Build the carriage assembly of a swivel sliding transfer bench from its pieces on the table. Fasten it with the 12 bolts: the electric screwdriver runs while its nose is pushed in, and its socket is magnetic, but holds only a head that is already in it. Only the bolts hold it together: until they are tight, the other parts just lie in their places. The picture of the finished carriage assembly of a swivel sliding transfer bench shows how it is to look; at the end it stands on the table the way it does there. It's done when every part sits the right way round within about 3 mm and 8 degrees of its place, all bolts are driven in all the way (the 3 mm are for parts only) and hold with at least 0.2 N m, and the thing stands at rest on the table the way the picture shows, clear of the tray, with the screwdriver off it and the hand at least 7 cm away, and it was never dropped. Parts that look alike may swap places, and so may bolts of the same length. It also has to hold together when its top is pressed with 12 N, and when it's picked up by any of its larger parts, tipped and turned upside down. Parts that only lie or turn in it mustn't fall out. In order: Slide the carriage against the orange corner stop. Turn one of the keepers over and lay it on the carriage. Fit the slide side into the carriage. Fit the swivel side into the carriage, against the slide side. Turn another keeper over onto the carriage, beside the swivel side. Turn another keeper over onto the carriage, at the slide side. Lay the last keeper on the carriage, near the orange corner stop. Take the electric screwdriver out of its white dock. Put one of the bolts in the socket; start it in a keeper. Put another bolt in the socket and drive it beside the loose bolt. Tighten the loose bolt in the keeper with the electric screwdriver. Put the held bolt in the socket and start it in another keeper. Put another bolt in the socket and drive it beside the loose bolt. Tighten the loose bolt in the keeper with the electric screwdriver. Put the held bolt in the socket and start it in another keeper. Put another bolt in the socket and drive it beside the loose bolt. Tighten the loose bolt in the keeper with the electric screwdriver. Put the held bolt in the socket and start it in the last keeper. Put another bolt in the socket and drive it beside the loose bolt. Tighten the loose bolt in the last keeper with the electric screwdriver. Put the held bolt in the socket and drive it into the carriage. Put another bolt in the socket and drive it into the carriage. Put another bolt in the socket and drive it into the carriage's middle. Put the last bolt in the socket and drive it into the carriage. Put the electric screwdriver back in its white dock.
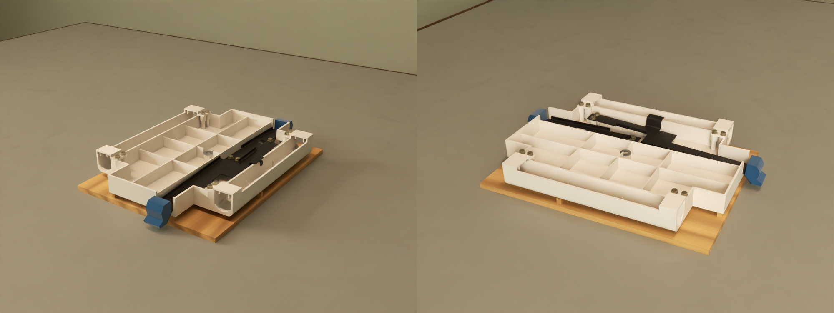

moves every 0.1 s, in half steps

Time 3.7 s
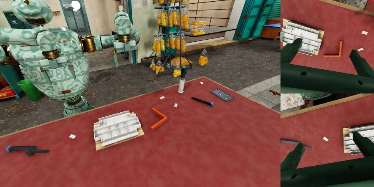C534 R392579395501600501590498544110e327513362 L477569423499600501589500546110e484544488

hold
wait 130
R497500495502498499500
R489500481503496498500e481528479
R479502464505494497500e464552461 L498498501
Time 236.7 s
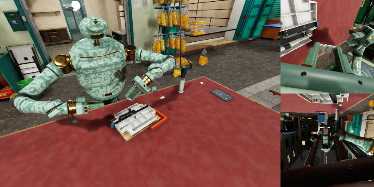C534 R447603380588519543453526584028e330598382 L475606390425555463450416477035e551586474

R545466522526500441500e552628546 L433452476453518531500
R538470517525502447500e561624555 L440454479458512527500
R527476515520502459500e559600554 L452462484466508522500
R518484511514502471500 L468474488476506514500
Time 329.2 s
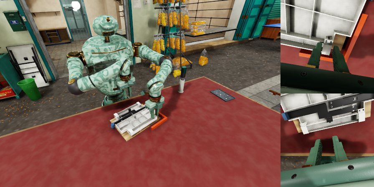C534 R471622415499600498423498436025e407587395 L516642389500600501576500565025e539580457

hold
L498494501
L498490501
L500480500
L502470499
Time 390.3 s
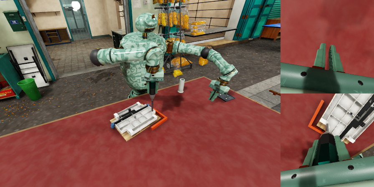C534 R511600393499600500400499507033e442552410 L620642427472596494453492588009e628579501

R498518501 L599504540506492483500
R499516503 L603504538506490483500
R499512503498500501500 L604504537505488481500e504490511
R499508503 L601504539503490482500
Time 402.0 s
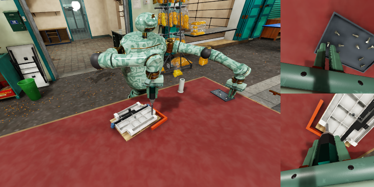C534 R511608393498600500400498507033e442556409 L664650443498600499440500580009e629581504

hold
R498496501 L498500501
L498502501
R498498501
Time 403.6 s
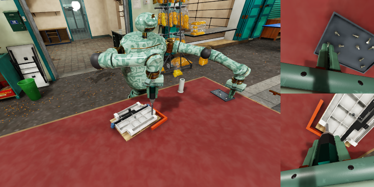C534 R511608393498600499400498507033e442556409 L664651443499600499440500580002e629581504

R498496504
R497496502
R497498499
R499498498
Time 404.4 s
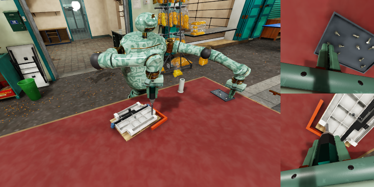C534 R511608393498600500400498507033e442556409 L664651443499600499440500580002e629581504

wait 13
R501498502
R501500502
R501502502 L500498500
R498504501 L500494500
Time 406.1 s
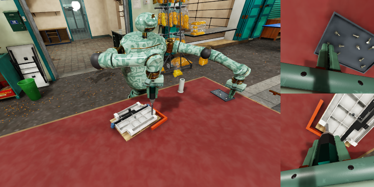C534 R511608393498600500400498507033e442556409 L664650443499600499440500580002e629581504

R498506501 L498482501
R500506500 L498468501
L482460497500502504500
L456464491501506509500
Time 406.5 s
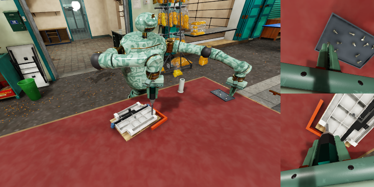C534 R511608393498600500400498507033e442556409 L662645442497600499441499580002e630578505

L432472486501508513500
L412482484502512520500
L399490477501514522500e498492492
L393492471500514523500
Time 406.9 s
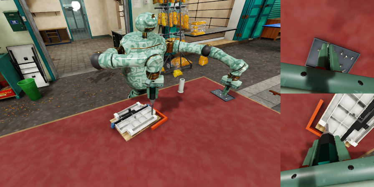C534 R511608393498600500400498507033e442556409 L644640438485599500448492585002e630576506

L392486472500514523500
L390484478499514522500
L391486479499514522500
L395490477500514523500
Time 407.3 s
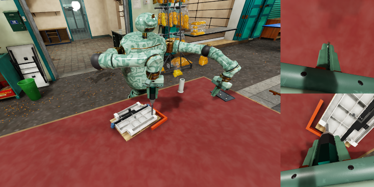C534 R511608393498600500400498507033e442556409 L620637433470595502459485590002e629576503

L397490478498512524500
L396488479495512524500
L397486478494512522500
L397482474496514521500
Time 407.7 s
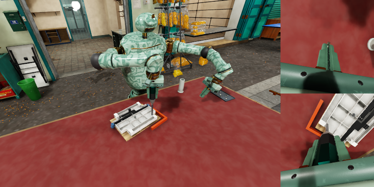C534 R511608393498600500400498507033e442556409 L597635428454589503471482594002e626578498

L395482470495512524500
L395484470495512524500
L399486473494512522500
L402488474492510523500
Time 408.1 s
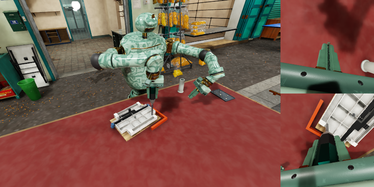C534 R511608393498600500400498507033e442556409 L574631421440580505484482597002e620581489

L403488475492510523500
L398490475492510523500
L395490475491510521500
L395488477491508521500
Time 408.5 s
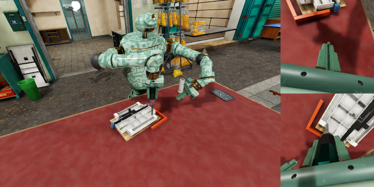C534 R511608393498600500400498507033e442556409 L552629416428569506495485599002e612587481

L397486478490508522500
L404488477490508522500
L405490479490508522500e443536473
L403492480490506522500
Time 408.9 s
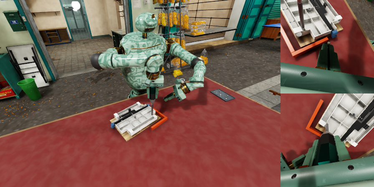C534 R511608393498600500400498507033e442556409 L530626411418557507504492600002e601593474

L415504484492504518500
L433522492495502512500
L451536498497502506500
L465550499497500502500
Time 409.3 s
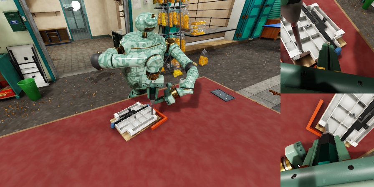C534 R511608393498600500400498507033e442556409 L514630408413549508507497600002e590600470

L477548500
L487538501
L496528500
L497520499
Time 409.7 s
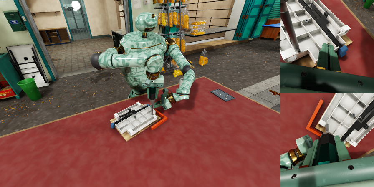C534 R511608393498600500400498507033e442556409 L510639408413549507507498600002e586604471

L499512498
L500508500
L500510500
hold
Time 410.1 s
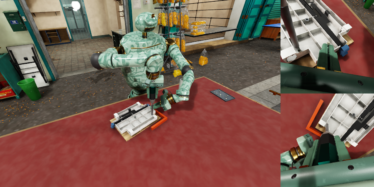C534 R511608393498600500400498507033e442556409 L510640408413548507507498600002e585605471

hold
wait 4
R498504501
R498506501
hold
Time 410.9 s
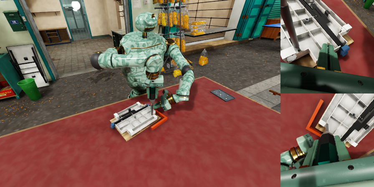C534 R511608393498600499400498507033e442556409 L510640408412548507507498600002e585605471

hold
hold
hold
hold
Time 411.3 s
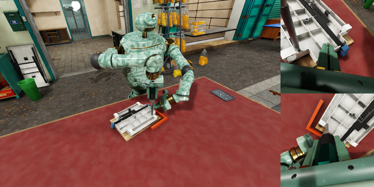C534 R511608393498600499400498507033e442556409 L510640408412548507507498600002e585605471

hold
hold
hold
hold
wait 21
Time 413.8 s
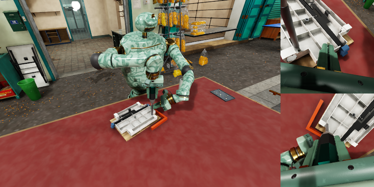C534 R511608393498600499400498507033e442556409 L510640408412548507507498600002e585605471

hold
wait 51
R500502500
R500498500
R500486500
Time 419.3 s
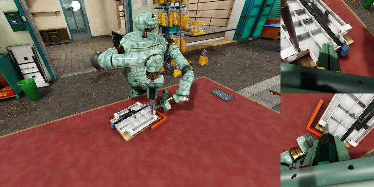C534 R511608393498600500400498507033e442556409 L510640408412548507507498600002e585605471

R498470501
R498458501 L501506502
R500460500 L501502502
R502468499501500497500 L501490502
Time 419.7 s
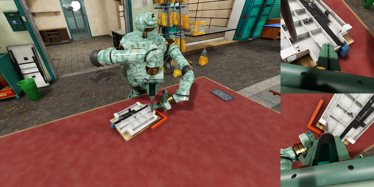C534 R511601393498600500400498507033e442552410 L510640408413548507507498600002e585605471

R500482500500500493500 L501470502
R498486501502500480500 L508456498501498497500
R497482502506500462500 L526458492502494492500
R497478502510500448500 L550472483502488483500
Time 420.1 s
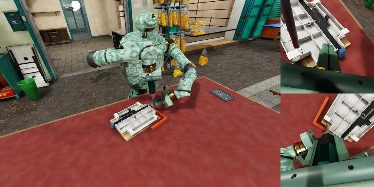C534 R511597393514599503401514507033e434555410 L513633407414551505504497600002e589600470

R497474502512500440500 L569488472500484477500
R501478502509500444500 L584498466501478474500
R506494503506502458500 L590502464500476472500
R510504506504502475500 L576502472500480477500
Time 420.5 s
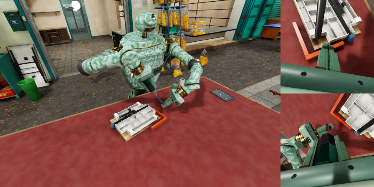C534 R512594393551585509414550510033e419567413 L531632400426567493488497599002e597592471

R510510506503500489500 L552500482500486484500
R507510505 L527500491498492489500
L511500498500496496500
hold
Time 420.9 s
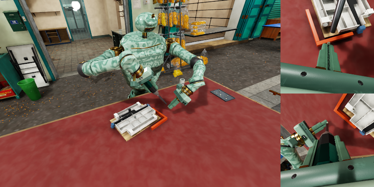C534 R514596394555583510417554511033e418569413 L538632397432573488480498598002e599589472

hold
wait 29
R499498503
R501502502
R505508501
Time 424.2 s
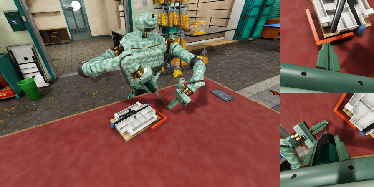C534 R514597394555583510417554510033e418569413 L538632397432573488480498598002e599589472

R511514503
R511514503
R509512504e503500498
R508508502
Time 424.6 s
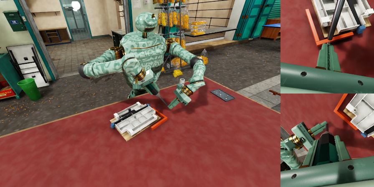C534 R516601394555583510417554510033e420570412 L538632397432573488480498598002e599589472

R505504501 L501496502
R504502502
R502500503
R501500502
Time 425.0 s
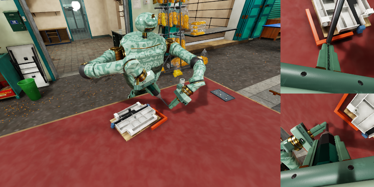C534 R517602394555583510417554511033e420571412 L538632397432573488480498598002e599589472

hold
hold
L498496501498500501500
hold
hold
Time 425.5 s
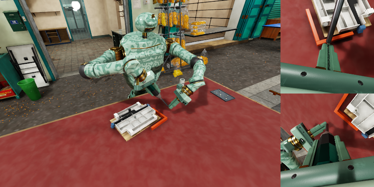C534 R517602394555583510417554511033e420571412 L538632397432573488480498598002e600589472

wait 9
R501496502
hold
R500494504
hold
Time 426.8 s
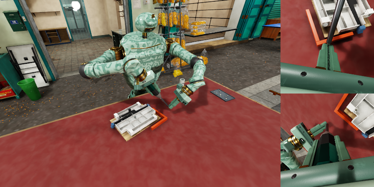C534 R518601395555583510417554511033e420571412 L538632397432572488480498598002e600589472

hold
R501498502
hold
R501498502
R501498502504506500500
R501498502510514501500
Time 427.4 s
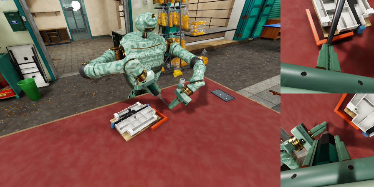C534 R518602395555583510417553515033e421571412 L538632397432573488480498598002e600589472

R501496502514522501500
R502498503517526502500
R501498502520528502500
R501498502520530502500
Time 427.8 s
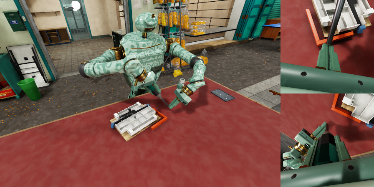C534 R518601395555583511421547539033e421569412 L538632397432573488480498598002e600589472

R501498502520530502500
R501498502520528502500
R501498502520528502500
R499498503520530502500
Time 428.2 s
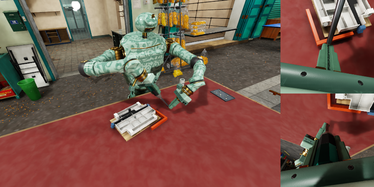C534 R519601395555583511429539559033e420568412 L538632397432573488480498598002e600589472

R499498503520530502500
R499496503520528502500
R501496502520528502500e498486501
R501496502520528502500
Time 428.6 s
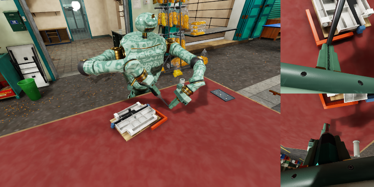C534 R519601395555583511446525581033e420566412 L538632397432572488480498598002e600589472

R498496501520528502500
R498496501520528502500
R498498501520528502500
R499498503518526503500
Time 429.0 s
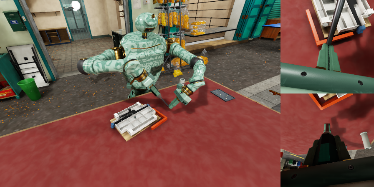C534 R520601394556582512465510593033e420564413 L538632397432572488480498598002e600589472

R499498503513520502500
R499498503510514501500
R498496501505508501500
hold
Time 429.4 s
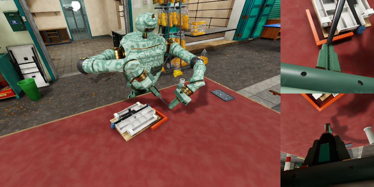C534 R520601394556582512474504596033e420564413 L538632397432572488480498598002e600589472

R497496502
hold
hold
hold
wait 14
